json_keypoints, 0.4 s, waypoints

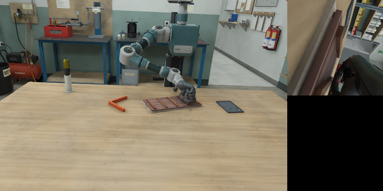R 575 -17 29, 87 -20 -46, 23 97 0, 0, tips 18 40 106, 19 52 108, 7 43 72, -10 41 63, -21 39 58. Base. Camera 1688 -298 527, -92 3 -38, 1 100 4
{"arm": {"points": [471.4, 7.7, 83.8, 573.0, -26.4, 28.8, 577.5, -6.9, 28.9], "thumb": [17.6, 39.5, 106.4], "index": [19.1, 51.8, 107.9], "middle": [6.5, 43.4, 71.7], "ring": [-10.0, 40.5, 63.5], "little": [-21.5, 39.1, 57.9]}, "base": [0.0, 0.0, 0.000]}

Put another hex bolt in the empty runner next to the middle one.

{"arm": {"points": [471.3, 8.0, 85.8, 572.9, -26.2, 30.8, 577.5, -6.6, 30.8], "thumb": [17.6, 40.2, 105.5], "index": [19.1, 51.0, 107.5], "middle": [6.5, 43.5, 71.0], "little": [-21.4, 39.1, 57.9]}}
